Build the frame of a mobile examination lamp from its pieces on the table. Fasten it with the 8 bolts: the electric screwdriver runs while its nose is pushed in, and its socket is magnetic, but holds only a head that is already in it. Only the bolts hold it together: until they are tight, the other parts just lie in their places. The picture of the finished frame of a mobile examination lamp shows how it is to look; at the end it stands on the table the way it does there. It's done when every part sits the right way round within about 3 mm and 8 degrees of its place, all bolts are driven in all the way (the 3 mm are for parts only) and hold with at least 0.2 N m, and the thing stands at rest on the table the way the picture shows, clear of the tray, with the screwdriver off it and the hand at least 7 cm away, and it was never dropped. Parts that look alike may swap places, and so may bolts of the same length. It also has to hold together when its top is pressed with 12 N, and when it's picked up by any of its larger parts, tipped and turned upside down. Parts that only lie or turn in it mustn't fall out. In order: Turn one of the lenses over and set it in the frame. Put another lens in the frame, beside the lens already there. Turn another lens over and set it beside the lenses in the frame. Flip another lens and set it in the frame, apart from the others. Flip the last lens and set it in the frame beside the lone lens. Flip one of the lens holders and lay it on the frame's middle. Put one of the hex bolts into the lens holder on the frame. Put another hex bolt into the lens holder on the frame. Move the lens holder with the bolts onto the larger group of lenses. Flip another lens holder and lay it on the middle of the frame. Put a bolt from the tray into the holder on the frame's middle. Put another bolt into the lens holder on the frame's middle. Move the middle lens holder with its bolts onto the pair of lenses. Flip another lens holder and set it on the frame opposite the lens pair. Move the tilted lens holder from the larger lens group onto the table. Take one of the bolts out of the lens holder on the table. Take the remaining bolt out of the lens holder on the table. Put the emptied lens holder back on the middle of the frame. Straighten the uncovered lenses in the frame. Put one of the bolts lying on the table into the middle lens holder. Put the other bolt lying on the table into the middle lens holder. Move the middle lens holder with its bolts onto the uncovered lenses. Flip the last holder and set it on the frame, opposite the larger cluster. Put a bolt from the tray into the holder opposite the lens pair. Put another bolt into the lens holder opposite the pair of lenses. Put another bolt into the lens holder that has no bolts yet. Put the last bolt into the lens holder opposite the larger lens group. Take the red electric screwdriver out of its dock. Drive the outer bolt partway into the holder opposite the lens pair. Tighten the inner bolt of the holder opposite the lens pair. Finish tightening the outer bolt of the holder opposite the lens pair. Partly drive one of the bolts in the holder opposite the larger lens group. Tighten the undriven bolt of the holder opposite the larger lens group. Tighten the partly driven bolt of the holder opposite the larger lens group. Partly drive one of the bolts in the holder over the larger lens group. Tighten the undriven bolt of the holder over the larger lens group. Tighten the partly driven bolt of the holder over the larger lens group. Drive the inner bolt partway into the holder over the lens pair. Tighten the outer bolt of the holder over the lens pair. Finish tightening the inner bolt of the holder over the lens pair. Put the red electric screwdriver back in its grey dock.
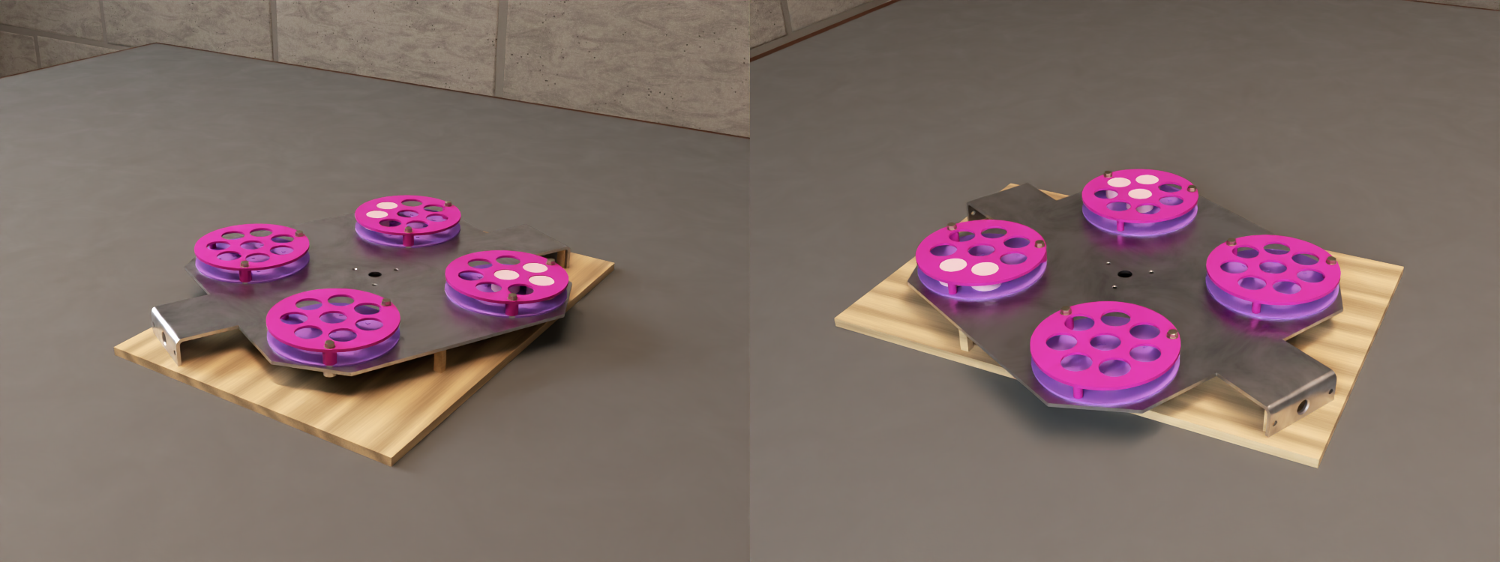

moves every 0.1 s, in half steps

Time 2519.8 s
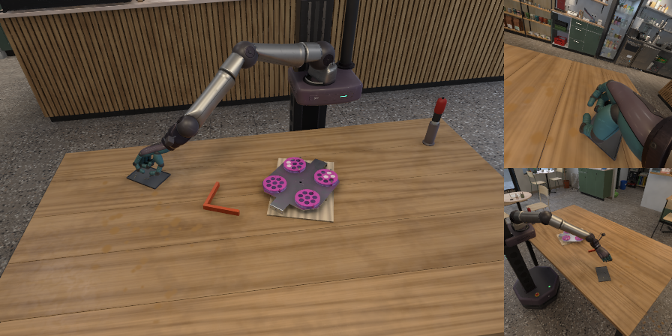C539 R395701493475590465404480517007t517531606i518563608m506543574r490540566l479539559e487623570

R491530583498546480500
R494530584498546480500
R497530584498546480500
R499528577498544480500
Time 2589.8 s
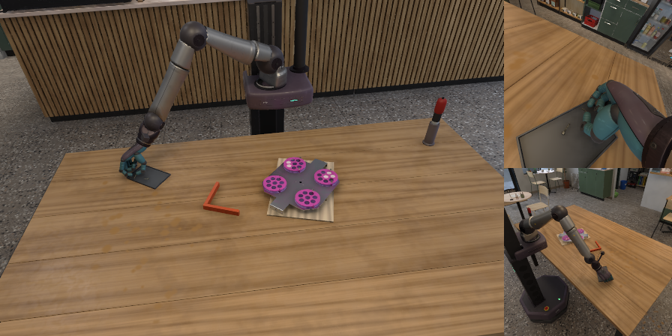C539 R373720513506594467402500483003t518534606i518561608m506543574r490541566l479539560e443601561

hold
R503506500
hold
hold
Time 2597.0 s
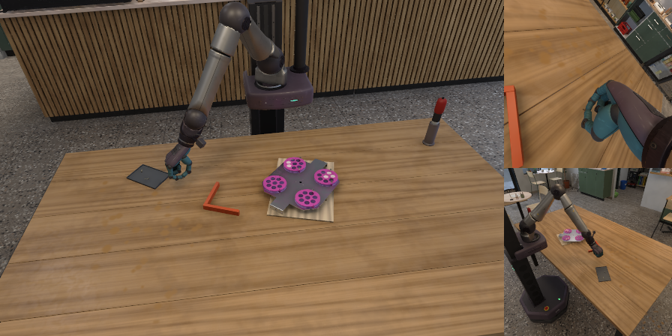C539 R428709496509600502413509451000t518539606i519552608m506544572r490541564l479539558e482583542

R637486457521476509500
R639488456521476512500
R639488456519476513500
R637488457519476513500
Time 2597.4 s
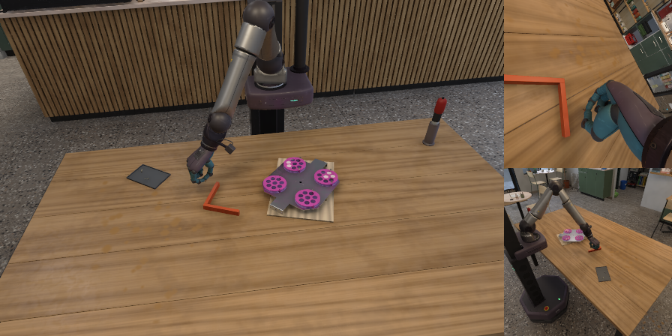C539 R446708490503599513419510442000t518539606i519552608m506544572r490541564l479539558e501581538

R637488457518476514500e598498496
R636488459518476514500
R637486460516478515500
R637486460515478517500
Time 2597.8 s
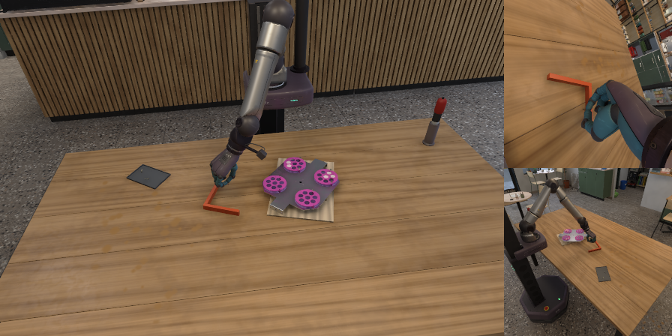C539 R470706482492597523427510432000t518539606i519552608m506544572r490541564l479539558e516581537

R638486459515478517500
R639486461513478518500
R639488461511478519500
R638490462511478519500
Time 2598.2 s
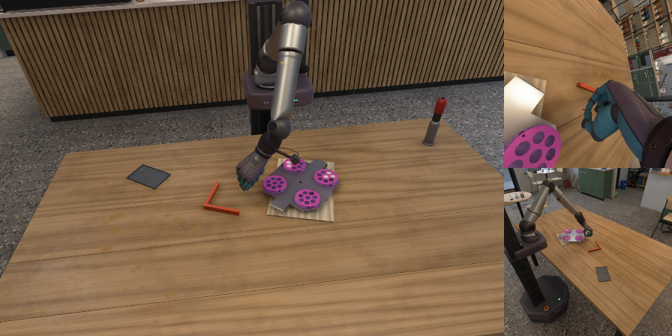C539 R491704476479594528435508425000t518539606i519552608m506544572r490541564l479539558e529583538

R638490462510478520500
R636490463510478520500i500499500
R636488463508478521500
R635488464506478523500
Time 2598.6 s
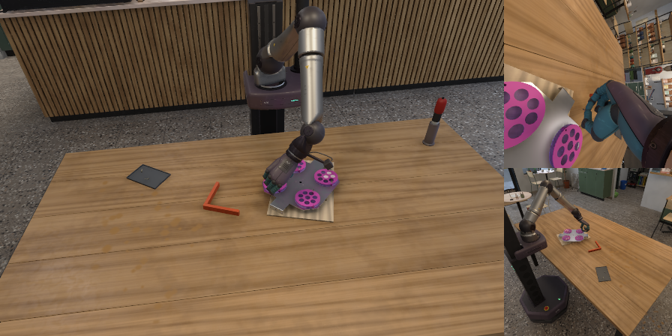C539 R512702469465589530443506418000t518539606i519552608m506544572r490541564l479539558e541587539

R632488464504480522500e563544501
R624490467502480520500
R609492470502484516500
R588492475501486514500
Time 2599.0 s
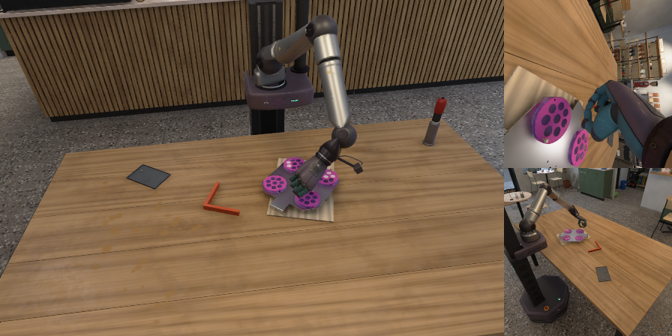C539 R531700463453584527452501413000t518539606i519552608m506544572r490541564l479539558e551594539

R565494485500490510500
R543496491500492507500
R522498496
hold
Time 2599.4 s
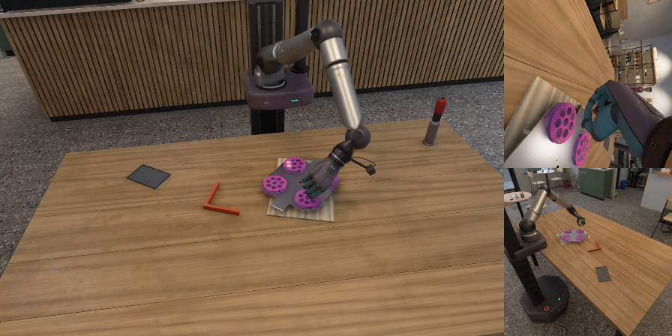C539 R538700461449582525455500411000t518539606i519552608m506544572r490541564l479539558e555598539

hold
R498498501
hold
hold
R498498501
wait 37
R498502501504500505500
R500504500505500511500
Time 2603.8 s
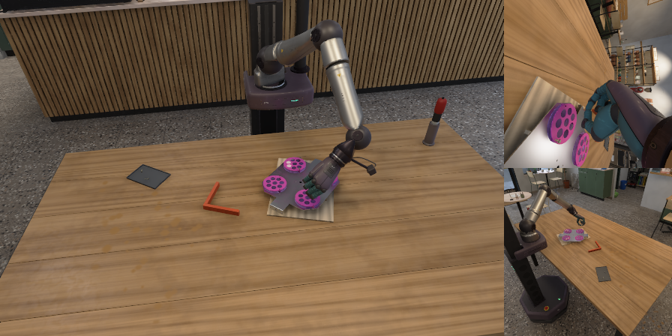C539 R538700461448582525455500410000t518539606i519552608m506544572r490541564l479539558e555598539

R504510499511500522500
R506514495514500529500
R508520497517500537500
R509522496519500540500
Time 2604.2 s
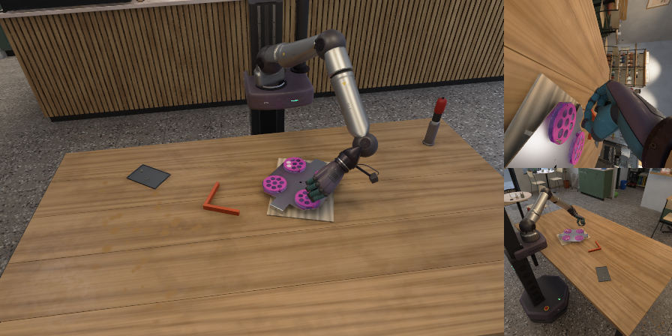C539 R539701461438572531455500411000t518539606i519552608m506544572r490541564l479539558e559607536

R509524496521500542500
R508524497521500542500
R506526498519500536500
R503526500515500531500
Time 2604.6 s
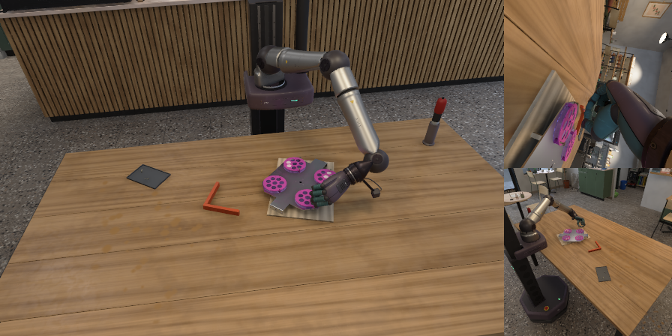C539 R540704460425555537455500411000t518539606i519552608m506544572r490541564l479539558e563623533

R501524502
R500520503505500511500
R498514501
R498508501
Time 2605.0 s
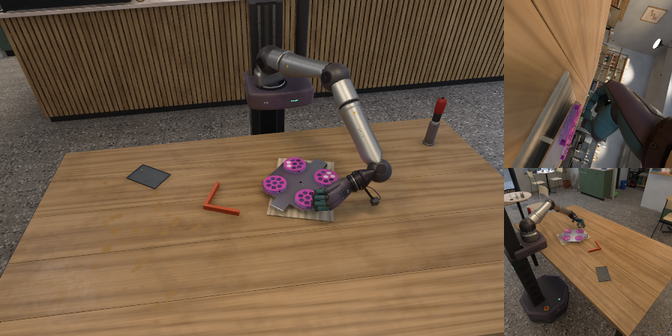C539 R540708460420544540455500411000t518539606i519552608m506544572r490541564l479539558e564632532

hold
hold
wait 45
R497500502
R497502502
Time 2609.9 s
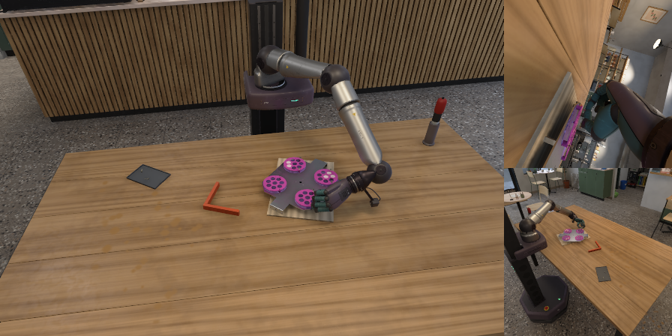C539 R540709460420544540455500411000t518539606i519552608m506544572r490541564l479539558e564633532

hold
R497500502
hold
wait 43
R498502501
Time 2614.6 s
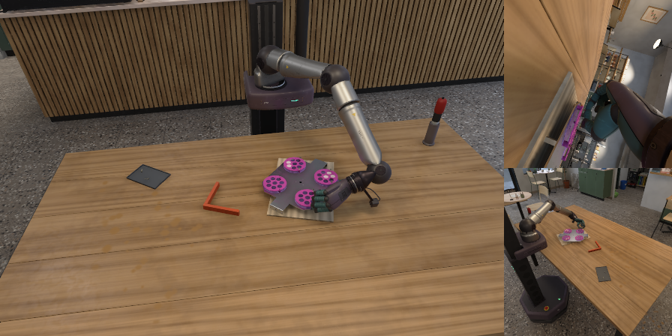C539 R540709460420544540455500411000t518539606i519552608m506544572r490541564l479539558e564633532

R498504501
R498506501
hold
Ri500499499
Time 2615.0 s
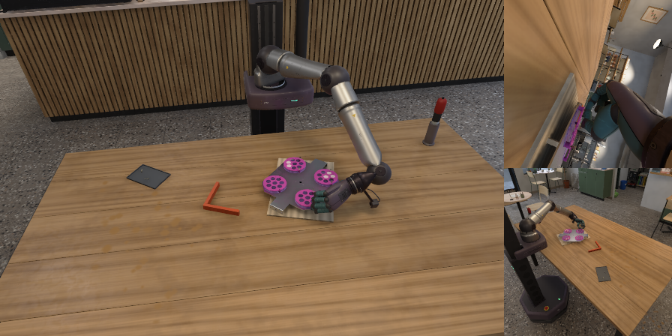C539 R540710460420544540455500411000t518539606i519552608m506544572r490540564l479539558e564633532

hold
hold
hold
hold
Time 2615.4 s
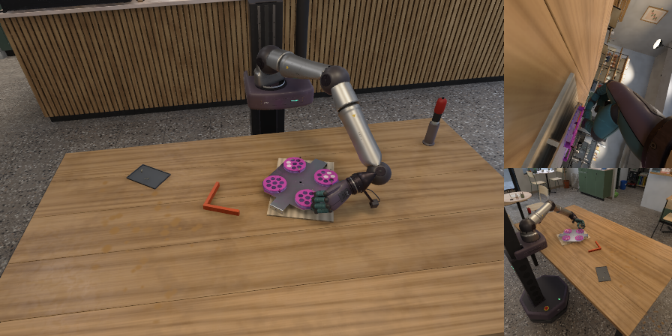C539 R540710460420544540455500411000t518539606i519552608m506544572r490540564l479539558e564634532

hold
hold
hold
hold
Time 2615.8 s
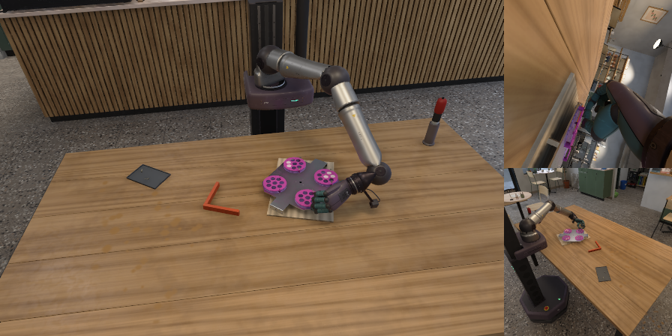C539 R540710460420544540455500411000t518539606i519552608m506544572r490540564l479539558e564634532

hold
hold
hold
hold
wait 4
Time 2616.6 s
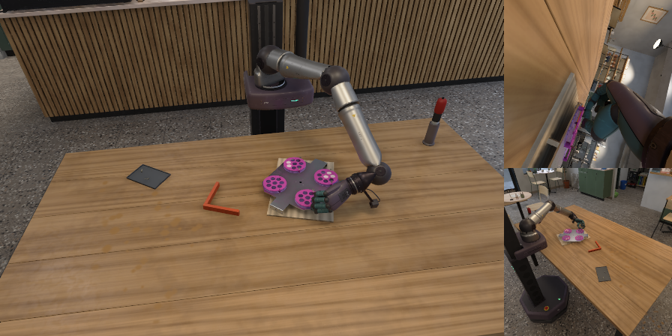C539 R540710460420544540455500411000t518539606i519552608m506544572r490540564l479539558e564634532

hold
hold
hold
hold
hold
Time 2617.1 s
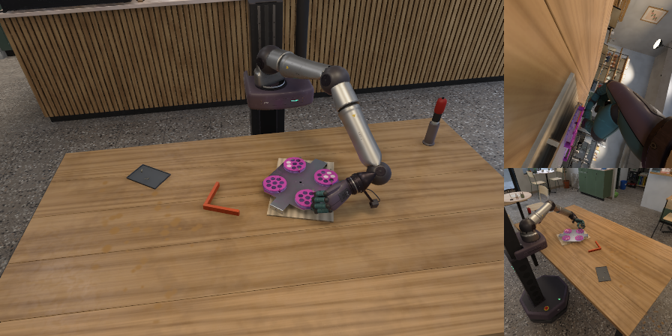C539 R540710460420544540455500411000t518539606i519552608m506544572r490540564l479539558e564634532

hold
hold
hold
hold
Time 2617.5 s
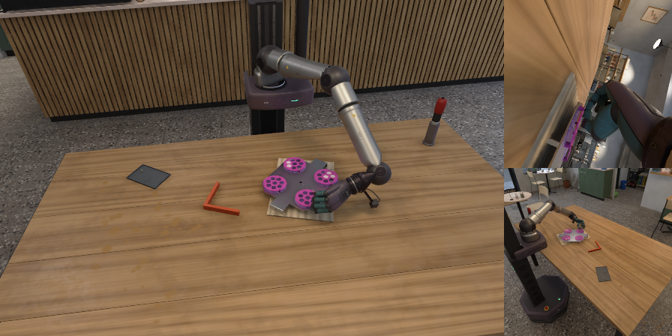C539 R540710460420544540455500411000t518539606i519552608m506544572r490540564l479539558e564634532

hold
hold
hold
hold
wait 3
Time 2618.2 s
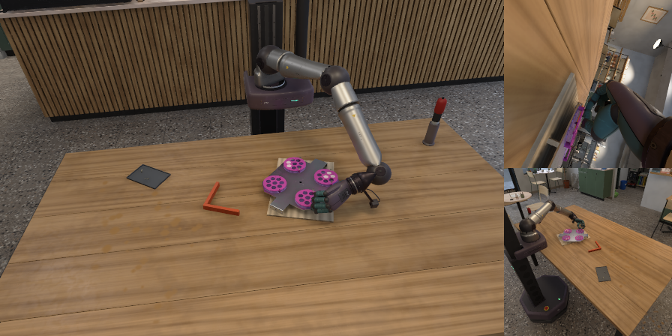C539 R540710460420544540455500411000t518539606i519552608m506544572r490540564l479539558e564634532

hold
hold
hold
hold
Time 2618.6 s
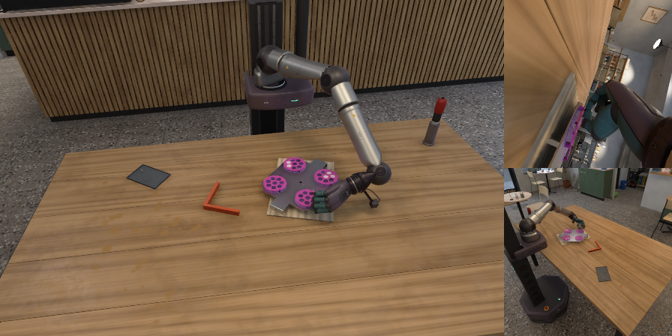C539 R540710460420544540455500411000t518539606i519552608m506544572r490540564l479539558e564634532

hold
hold
hold
hold
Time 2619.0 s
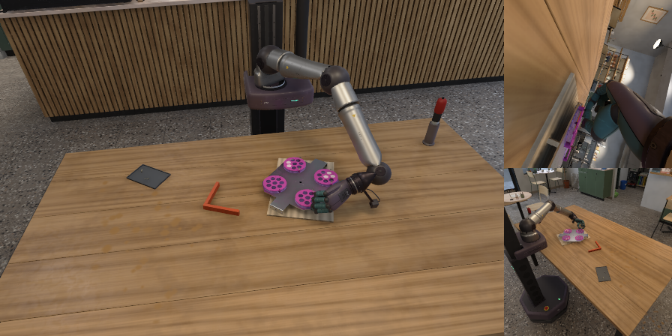C539 R540710460420544540455500411000t518539606i519552608m506544572r490540564l479539558e564634532

hold
hold
hold
hold
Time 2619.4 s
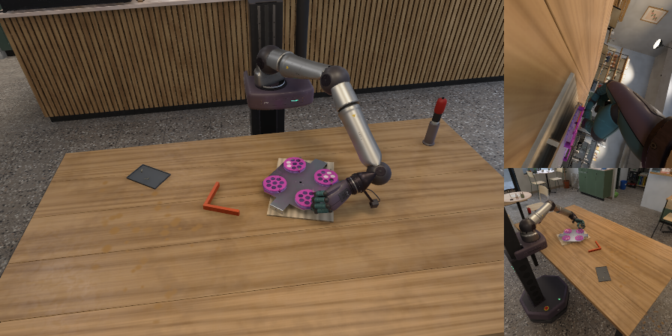C539 R540710460420544540455500411000t518539606i519552608m506544572r490540564l479539558e564634532

hold
hold
hold
Rt500499500i500501500
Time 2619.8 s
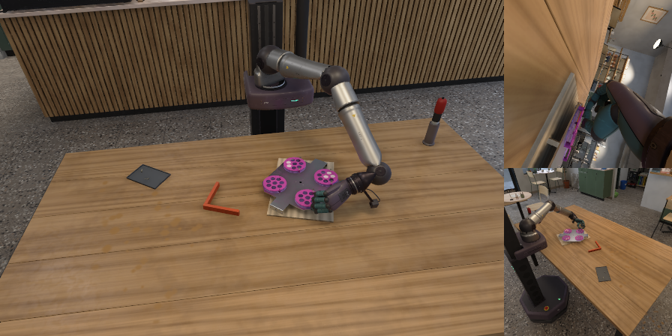C539 R540710460420544540455500411000t518539606i519552608m506544572r490540564l479539558e564634532

Rt500496500i500504500
Rt500494500i499507500
Rt500494501i499510500m500500501r500500501l500500501
Rt500496500i499507500m500500502r500500502
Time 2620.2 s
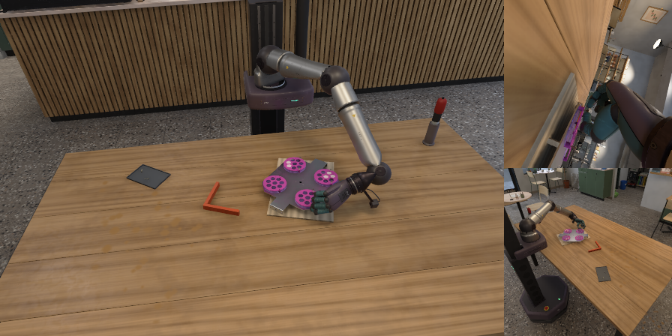C539 R540710460420544540455500411004t517533606i518561608m506544573r490540564l479539559e564634532

Rt500498500
hold
hold
hold
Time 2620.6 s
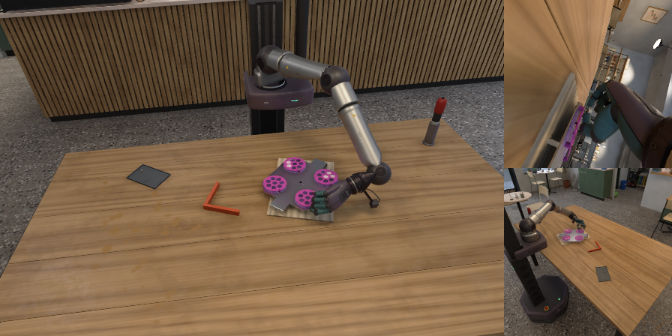C539 R540710460420544540455500411007t517532606i518563608m506544574r490540565l479539559e564634532

Rl500500501
hold
hold
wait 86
R498494504
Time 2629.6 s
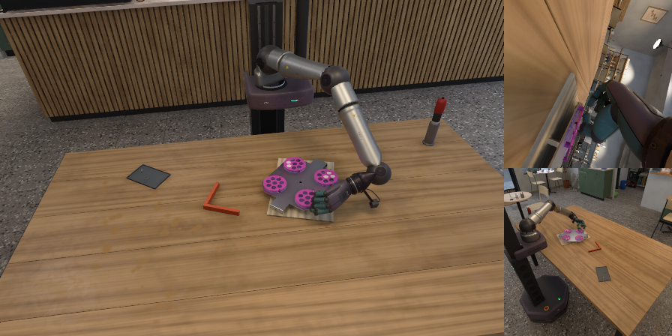C539 R540710460420544540455500411007t517532606i518563608m506544574r490541566l479539560e564634532

R500490503
R497482502498502501500
R494476502
R484470505493506500500
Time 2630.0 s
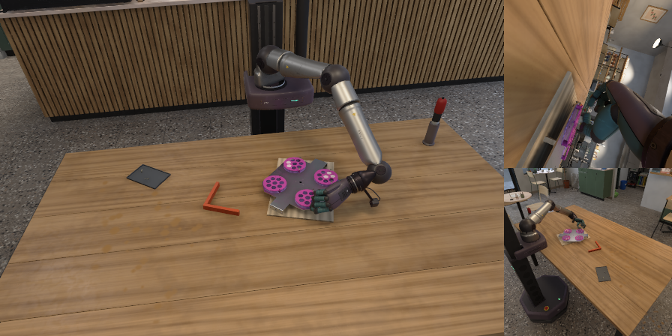C539 R540708460420544541455500411007t517532606i518563608m506544574r490541566l479539560e564632532

R471466508490510500500
R452468515483518500500
R432470519478524501500
R417474525472528503500
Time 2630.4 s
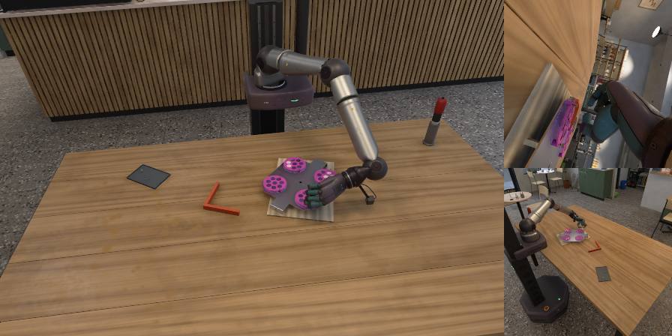C539 R534703462423547543448493415007t517532606i518563608m506544574r490541566l479539560e563627532

R407478528470532502500
R400482533467534502500
R397484532467534502500i500499500
R396486533467534502500e470470490
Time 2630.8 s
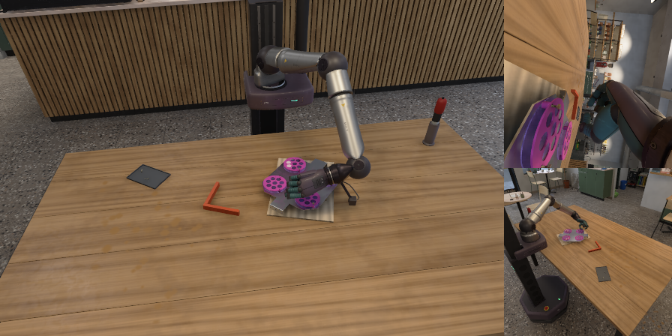C539 R520701467430554547434479428006t517532606i518562608m506544574r490541566l479539560e560621532

R396488533465534503500
R396490533465536503500
R395490536465536503500
R397492535467536502500t500501500
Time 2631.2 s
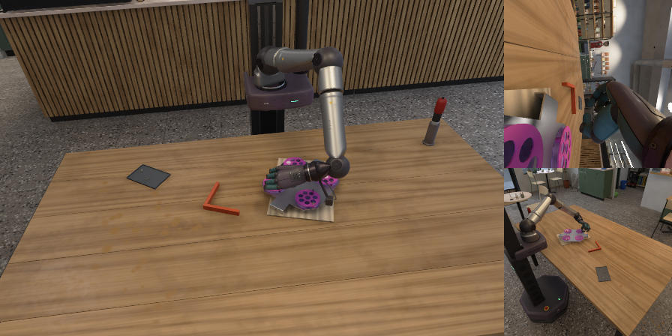C539 R506700471438561549424467444006t517532606i518562608m506544574r490541566l479539560e556616530

R397494535467534502500
R397496535467534502500
R397496535466534500500i500499500
R395496536464536501500
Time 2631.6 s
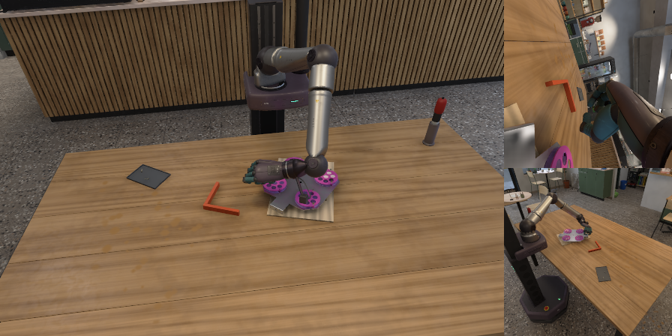C539 R491699477446569548416458466005t518533606i518562608m506544574r490541566l479539560e551613528

R395496536465536503500
R397498538465534503500e453488482
R395500536467534502500
R395500536467534502500
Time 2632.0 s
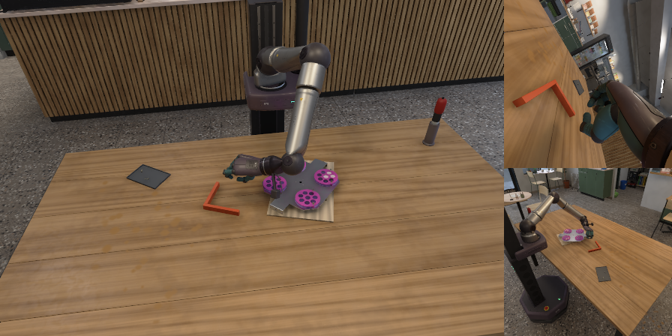C539 R473700483455578543412453494005t518533606i518561608m506544574r490541566l479539560e544611526

R395502536467534502500
R395502536464536501500
R397502538464536501500
R397504538466536500500
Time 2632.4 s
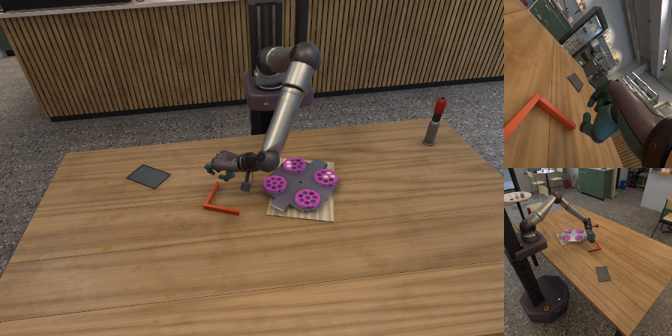C539 R457700488462585535414453520005t518533606i518561608m506544574r490541566l479539560e536610524

R398504537467534502500
R398506537467534502500
R397506538465534503500
R397508538465534503500
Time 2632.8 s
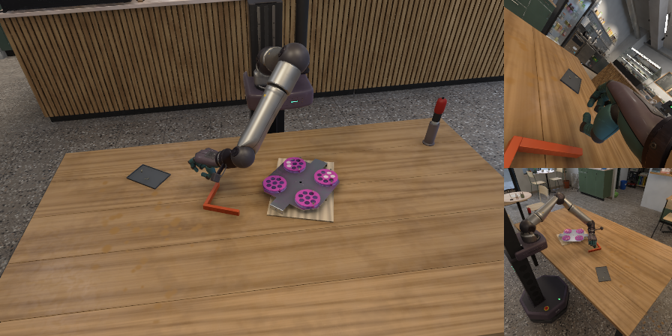C539 R441702494467591526420458544005t518533606i518561608m506544574r490541566l479539560e526609521

R398510540465534503500
R399510538467534502500e421496490
R399510538466534500500
R399512538466534500500
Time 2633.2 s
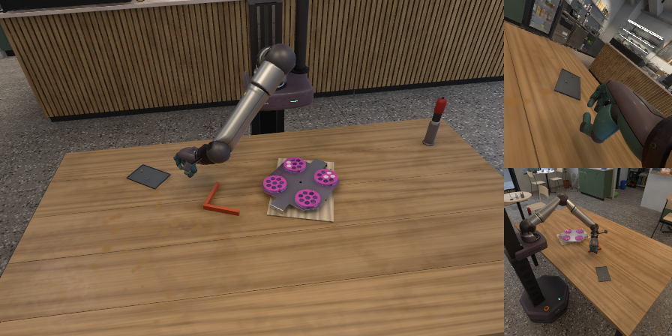C539 R427703499469594516430466562005t518533606i518561608m506544574r490541566l479539560e515609520

R401514537464536501500
R401516537465536503500
R402518539465536503500
R404520538467534502500
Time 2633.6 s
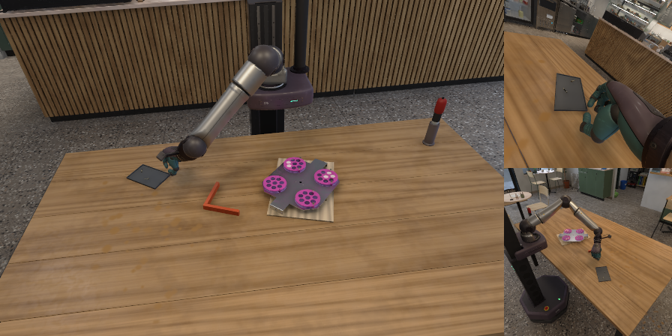C539 R412706504470595504444479580005t518533606i518561608m506544574r490541566l479539560e502610520

R407522538467532502500
R417520533471528501500
R430518529474524502500
R446512522481518501500
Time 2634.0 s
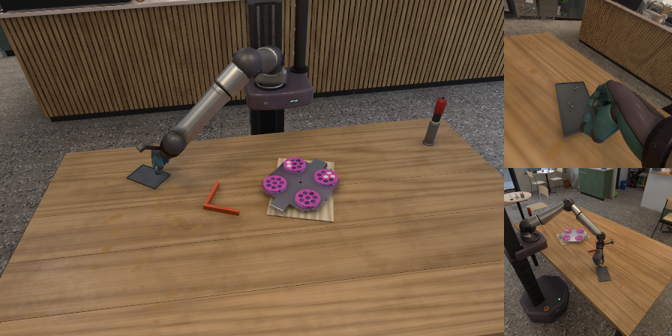C539 R396710509469595492460495592005t518533606i518561608m506544574r490541566l479539560e489612522

R462508515487514502500
R479504508493508500500
hold
hold
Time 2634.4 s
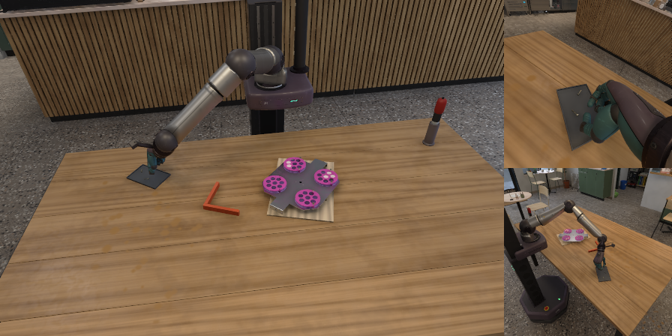C539 R391711511468594489466500594005t518533606i518561608m506544574r490541566l479539560e485613522

hold
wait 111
R498502501
R494506499
R485518496
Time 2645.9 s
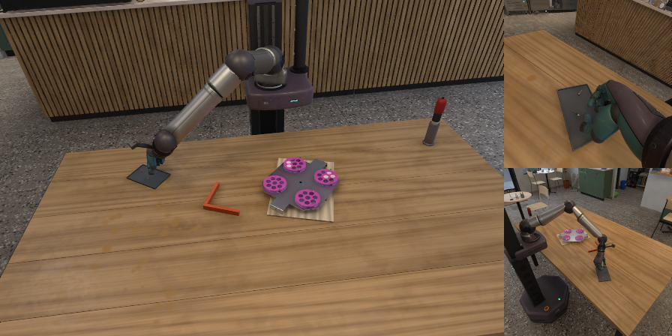C539 R391712511468594489466500594005t518533606i518561608m506544574r490541566l479539560e484613522

R477530492
R474538492
R479540491
R484536495
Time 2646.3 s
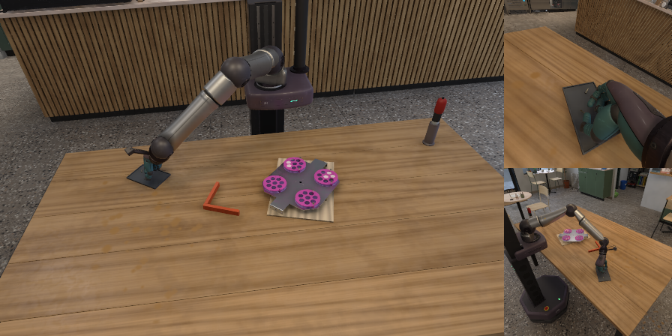C539 R387717509468594489466499594005t518533606i518561608m506544574r490541566l479539560e481619522

R492530499
R496522501
R498514501
hold
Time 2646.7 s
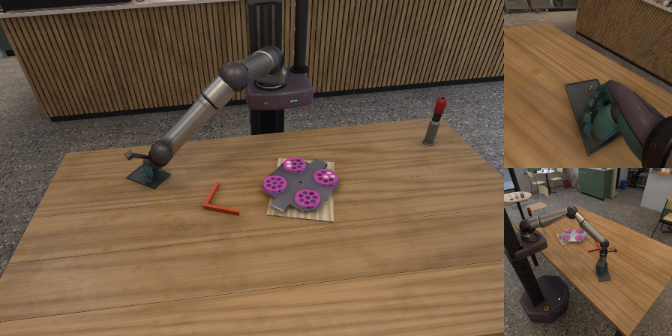C539 R386721509468594489466500594005t518533606i518561608m506544574r490541566l479539560e479623522

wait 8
Rt500501501
hold
hold
Rt500504500i501495500
hold
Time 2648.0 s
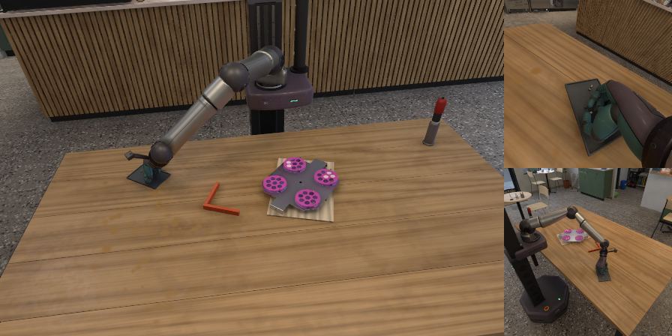C539 R386721509468594489466500594001t518535607i519558608m506544574r490541566l479539560e479623522

Ri501495500
Ri500495500
Rt500502500i500495500
hold
